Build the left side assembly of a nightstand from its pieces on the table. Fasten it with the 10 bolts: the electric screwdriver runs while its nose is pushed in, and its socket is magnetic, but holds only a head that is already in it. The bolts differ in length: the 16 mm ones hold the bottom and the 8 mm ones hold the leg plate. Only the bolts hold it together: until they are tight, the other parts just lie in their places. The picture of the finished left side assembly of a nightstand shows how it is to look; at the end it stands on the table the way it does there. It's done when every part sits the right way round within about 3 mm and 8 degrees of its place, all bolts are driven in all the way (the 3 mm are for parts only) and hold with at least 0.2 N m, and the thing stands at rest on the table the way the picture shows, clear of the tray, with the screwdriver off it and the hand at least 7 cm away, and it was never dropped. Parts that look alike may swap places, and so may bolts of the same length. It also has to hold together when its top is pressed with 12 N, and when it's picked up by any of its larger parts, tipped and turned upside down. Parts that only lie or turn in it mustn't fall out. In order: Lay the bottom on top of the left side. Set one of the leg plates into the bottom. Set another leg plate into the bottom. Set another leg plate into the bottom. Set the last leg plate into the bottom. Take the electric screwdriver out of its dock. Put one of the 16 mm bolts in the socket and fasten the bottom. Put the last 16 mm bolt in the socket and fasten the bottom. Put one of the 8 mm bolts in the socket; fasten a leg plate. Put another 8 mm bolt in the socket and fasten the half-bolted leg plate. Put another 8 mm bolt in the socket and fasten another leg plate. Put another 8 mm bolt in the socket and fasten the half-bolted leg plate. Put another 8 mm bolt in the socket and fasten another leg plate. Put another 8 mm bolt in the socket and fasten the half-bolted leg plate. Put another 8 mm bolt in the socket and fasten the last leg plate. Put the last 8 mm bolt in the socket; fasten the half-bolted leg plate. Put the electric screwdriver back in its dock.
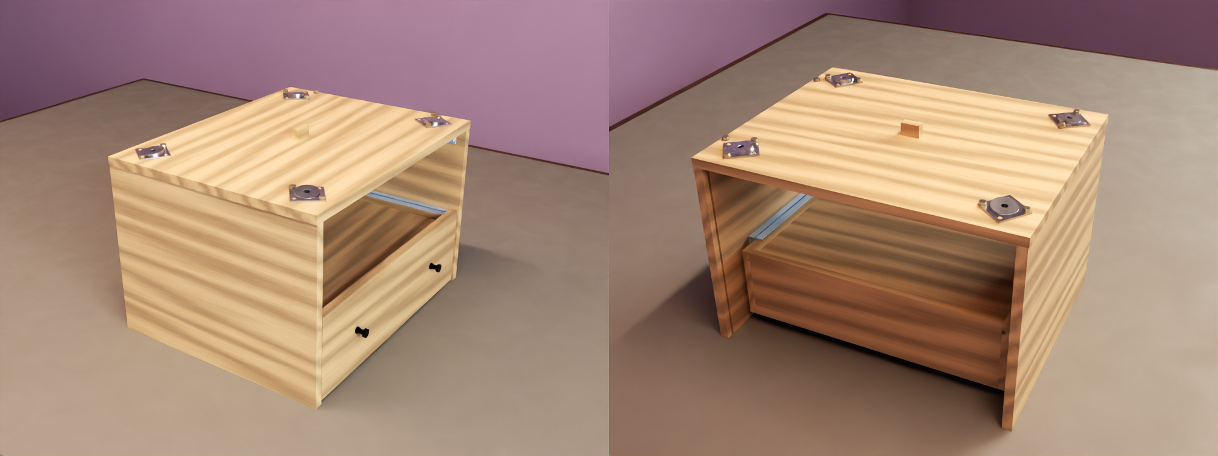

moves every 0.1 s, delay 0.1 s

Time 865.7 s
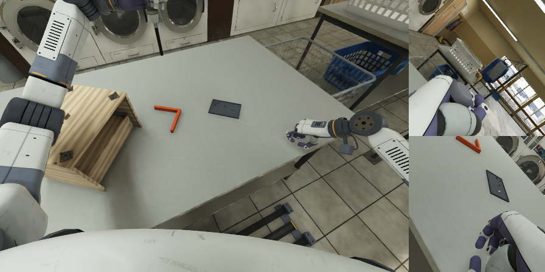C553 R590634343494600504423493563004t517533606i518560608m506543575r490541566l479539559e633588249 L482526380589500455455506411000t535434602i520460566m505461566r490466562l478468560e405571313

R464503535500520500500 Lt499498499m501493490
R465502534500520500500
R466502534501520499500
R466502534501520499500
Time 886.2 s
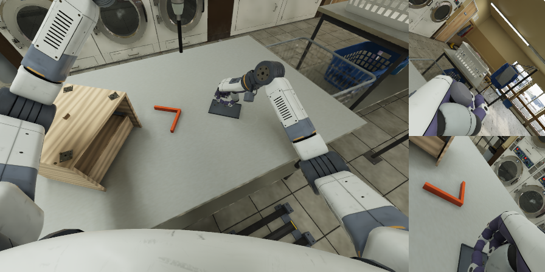C553 R522617378490599511413486547000t518540605i519553607m507544564r490542557l478541552e582601296 L503517369594504466466504406000t534435602i520460566m505461566r491467562l478468559e403565313

R494484491508483504500 L514493492500498502500
R495484492509484504500 L514494492500497502500
R495484491510484504500 L514494491
R495484491510484505500 L513493492500498502500t500498498
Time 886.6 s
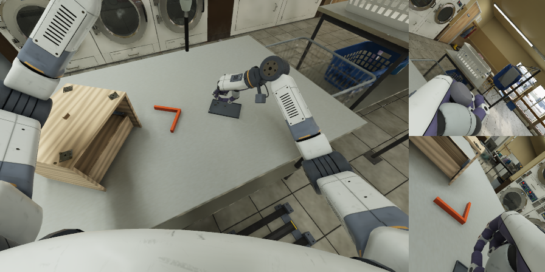C553 R520610375481596519405477522000t518540605i519553607m507544564r490542557l478541552e584601296 L509514366595505469468503405000t534435602i520460566m505461566r491466562l478468559e403561314

R495483491510485505500 L514493492500498502500
R495482491511485505500 L514494492500497501500
R496483490511485505500 L514494492500498501500
R497483490511486506500 L513493492500498502500t499498499e502486502
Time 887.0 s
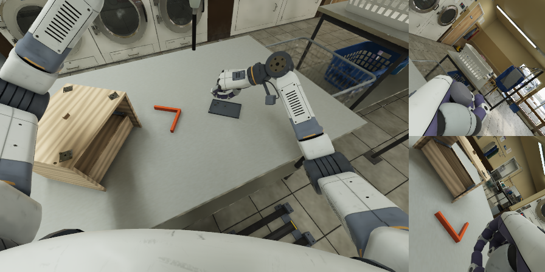C553 R517601371468590529405468493000t518540605i519553607m507544564r490542557l478541552e584601296 L515511362596507472472502404000t535434601i520460566m505461566r491466562l478468559e404556315

R497482491512486506500 L514493491500498502500
R497481491512486506500 L514494491500498502500
R497482490512487506500 L514495492500498502500
R497481491513487507500 L514493492500497501500t499498500
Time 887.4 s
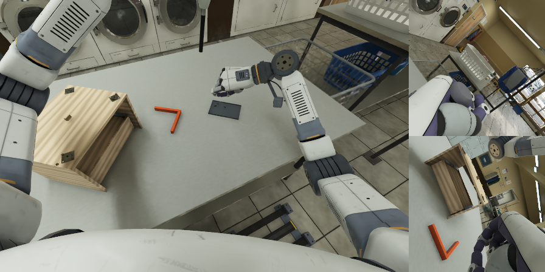C553 R515595368454581536412464469000t518540605i519553607m507544564r490542557l478541552e584602295 L521511359596508474474501403000t534434601i520460566m505461566r491466562l478468559e405553317

R497482491513488507500 L514493492500497501500
R498481490513488507500 L513494491500498502500e506488503
R499480489513488508500 L513494492501498502500
R500480489514489508500 L513494493500498502500
